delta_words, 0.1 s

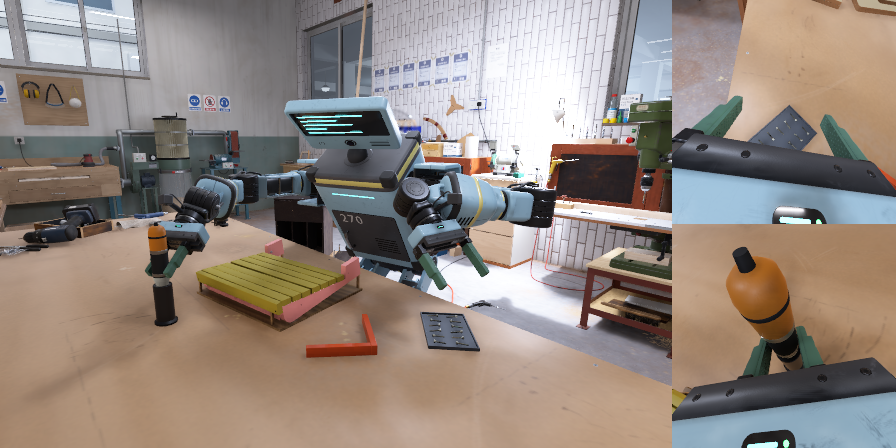R -377 273 775, -20 57 -80, -97 0 24, 35. L 251 268 721, 40 66 -63, -86 3 -51, 110. Base. Camera 1153, 0 22 98, 100 0 0

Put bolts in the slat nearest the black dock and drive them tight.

R right 0 tipaway 0 close 35 L left 2 down 1 away 2 ccw 8 close 40 B500500500
